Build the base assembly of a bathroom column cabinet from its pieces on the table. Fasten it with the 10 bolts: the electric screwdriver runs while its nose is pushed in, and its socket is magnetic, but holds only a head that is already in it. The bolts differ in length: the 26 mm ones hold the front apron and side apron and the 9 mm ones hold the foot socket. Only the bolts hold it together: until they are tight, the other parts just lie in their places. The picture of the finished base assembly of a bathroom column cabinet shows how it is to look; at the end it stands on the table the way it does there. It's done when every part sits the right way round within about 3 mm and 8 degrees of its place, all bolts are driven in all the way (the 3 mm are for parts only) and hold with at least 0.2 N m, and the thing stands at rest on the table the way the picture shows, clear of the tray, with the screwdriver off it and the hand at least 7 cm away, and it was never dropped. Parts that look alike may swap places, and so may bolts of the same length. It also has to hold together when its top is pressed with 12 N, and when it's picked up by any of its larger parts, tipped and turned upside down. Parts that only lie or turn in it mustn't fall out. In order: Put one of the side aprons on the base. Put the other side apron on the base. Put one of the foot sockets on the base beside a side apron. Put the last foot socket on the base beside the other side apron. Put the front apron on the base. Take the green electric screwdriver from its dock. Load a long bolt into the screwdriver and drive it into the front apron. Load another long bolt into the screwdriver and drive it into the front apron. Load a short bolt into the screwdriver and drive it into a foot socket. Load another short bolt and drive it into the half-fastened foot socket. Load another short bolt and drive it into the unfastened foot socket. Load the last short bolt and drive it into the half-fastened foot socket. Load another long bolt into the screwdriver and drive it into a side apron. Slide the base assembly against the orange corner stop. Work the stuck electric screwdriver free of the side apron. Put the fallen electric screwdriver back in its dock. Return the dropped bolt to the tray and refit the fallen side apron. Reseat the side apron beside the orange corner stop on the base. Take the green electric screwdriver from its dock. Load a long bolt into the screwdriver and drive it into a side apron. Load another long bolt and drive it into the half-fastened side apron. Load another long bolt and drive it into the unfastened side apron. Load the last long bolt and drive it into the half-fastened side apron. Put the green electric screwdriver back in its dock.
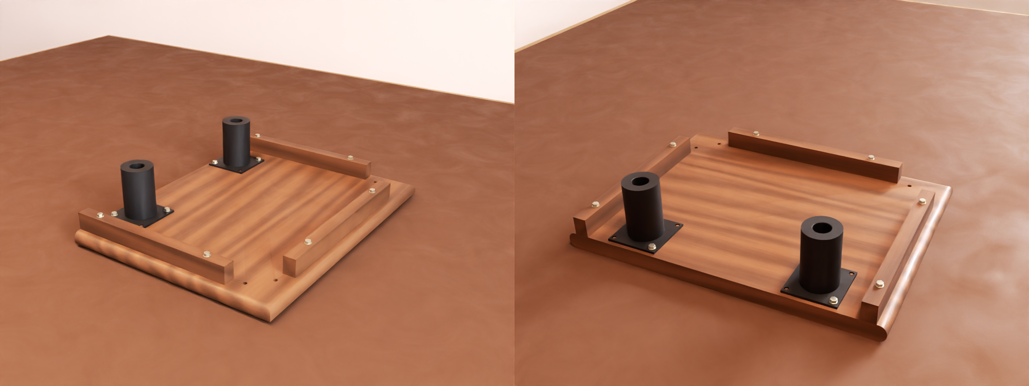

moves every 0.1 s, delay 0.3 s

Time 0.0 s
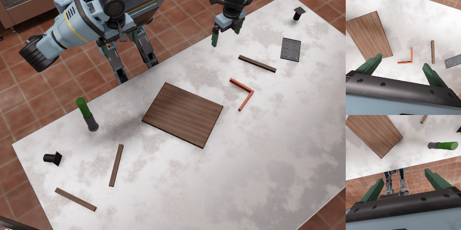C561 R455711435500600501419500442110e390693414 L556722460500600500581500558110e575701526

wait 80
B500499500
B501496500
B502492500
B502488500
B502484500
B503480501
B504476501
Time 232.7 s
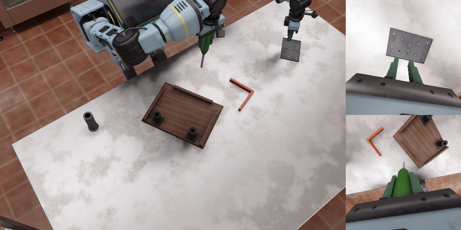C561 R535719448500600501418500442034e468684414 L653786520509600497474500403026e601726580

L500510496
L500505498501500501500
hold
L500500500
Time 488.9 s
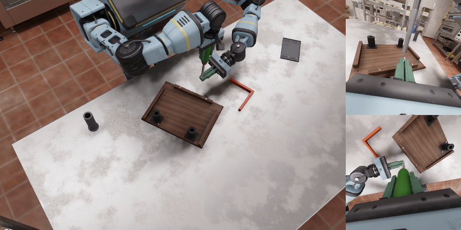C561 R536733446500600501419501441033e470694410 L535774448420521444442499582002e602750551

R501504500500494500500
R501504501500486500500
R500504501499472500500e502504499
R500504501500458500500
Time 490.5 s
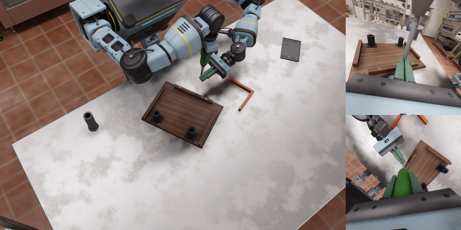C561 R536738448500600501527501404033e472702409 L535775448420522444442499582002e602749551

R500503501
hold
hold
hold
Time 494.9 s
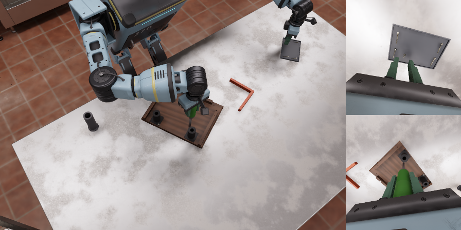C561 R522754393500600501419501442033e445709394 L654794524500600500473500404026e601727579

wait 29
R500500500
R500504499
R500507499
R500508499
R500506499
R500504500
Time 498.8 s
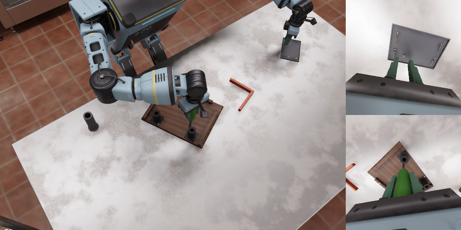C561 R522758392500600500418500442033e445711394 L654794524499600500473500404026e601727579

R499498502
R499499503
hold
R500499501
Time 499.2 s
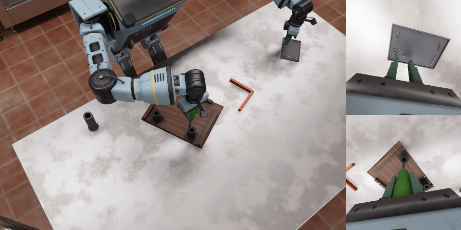C561 R522759392501600500418501442033e445711394 L654794524499600500473500404026e601727579

R501499500
R502500500
R502500500
R501499500
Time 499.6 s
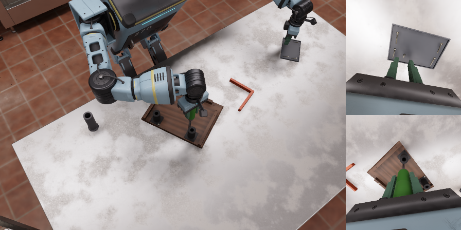C561 R522759393501600500418500442033e445711394 L654794524499600500473500404026e601727579

hold
R499498500
R498499501
R499500501
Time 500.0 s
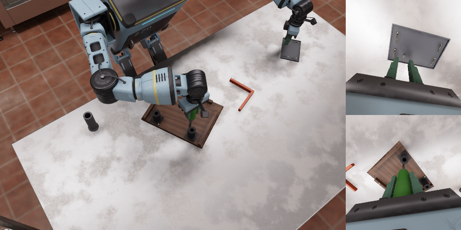C561 R523759392500600500419500442033e446711394 L654794524499600500473500404026e601727579

R500501501
hold
R500500501
hold
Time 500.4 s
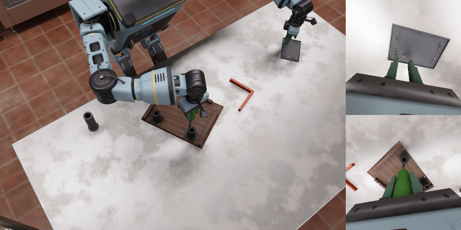C561 R522759392501600500418500442033e445711394 L654794524499600500473500404026e601727579

hold
hold
hold
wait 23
R500500501
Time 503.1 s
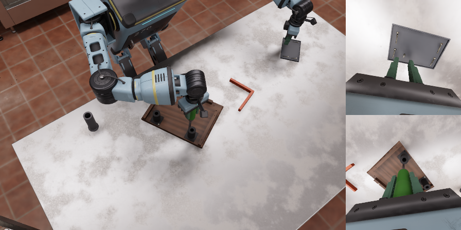C561 R522759392500600500418500442033e445711394 L654794524499600500473500404026e601727579

R500502501
R499504501
R499504501
R499504501
R500504501
R500505501
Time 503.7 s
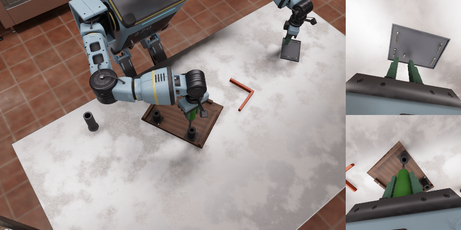C561 R522760393501600499418500442033e445712394 L654794524500600500473500404026e601727579

hold
hold
R499505501
hold
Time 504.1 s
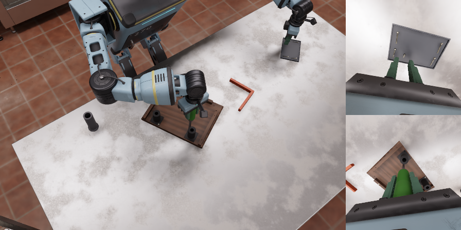C561 R522760393501600499418500442033e445712394 L654794524499600500473500404026e601727579

hold
hold
Re501512499
Le501497499
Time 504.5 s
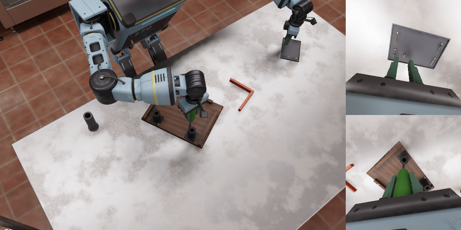C561 R522760392501600499418500442033e445712394 L654794524499600500473500404026e601727579

hold
hold
hold
hold
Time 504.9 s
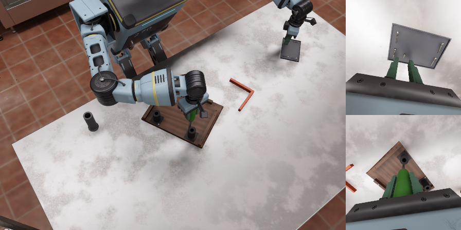C561 R522760392501600499419500442033e445713394 L654794524500600500473500404026e601726579

hold
hold
hold
R500503501
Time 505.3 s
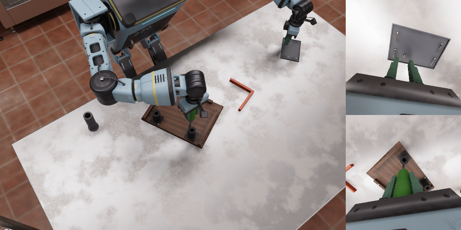C561 R522760392501600499418500442033e445714394 L654794524499600500473500404026e601726579

R499501501
R499498502
R499497501
R500496501
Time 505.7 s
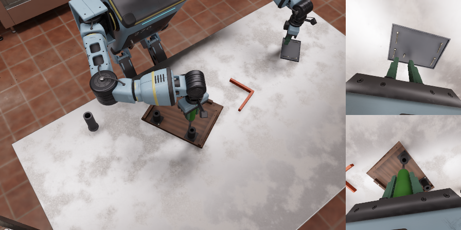C561 R522760392501600499418500442033e445713394 L654794524499600500473500404026e601726579

R500495501
hold
hold
hold
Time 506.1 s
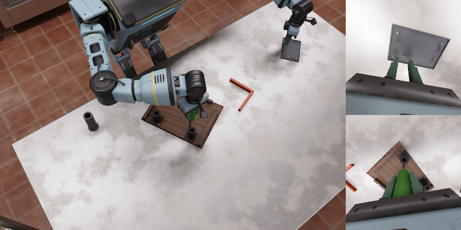C561 R522760392501600500418500442033e445713394 L654794524499600500473500404026e601726579

hold
hold
hold
hold
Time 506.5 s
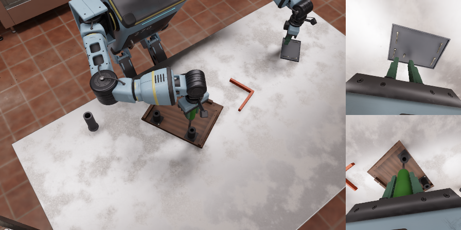C561 R522759393500600501419501442033e445713394 L654794524499600500473500404026e601726579

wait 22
R499501500
R499504500
R500505499
R500506499
R500506500
hold
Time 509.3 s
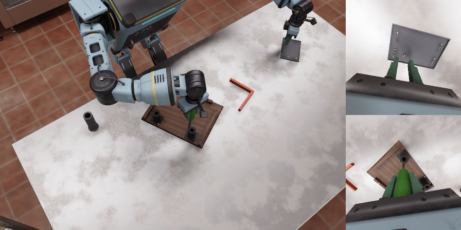C561 R522760393500600501419501442033e445713394 L654794524500600500473500404026e601726579

hold
R498505500
hold
R498505500
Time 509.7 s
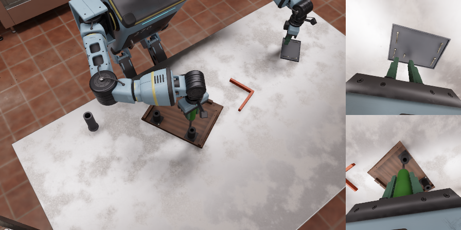C561 R522760393502600500419502442033e445714393 L654794524499600500473500404026e601726579

hold
hold
Re502513500
hold
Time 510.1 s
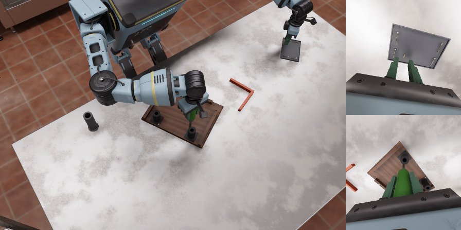C561 R522760392502600499418501442033e445714393 L654794524499600500473500404026e601726579

hold
hold
hold
hold
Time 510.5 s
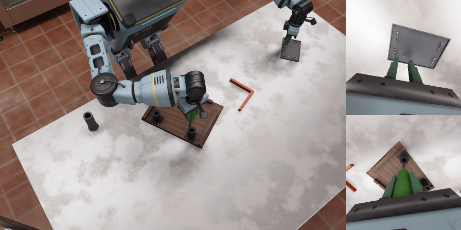C561 R522760392501600500419500442033e445716393 L654794524499600500473500404026e601726579

hold
hold
hold
hold
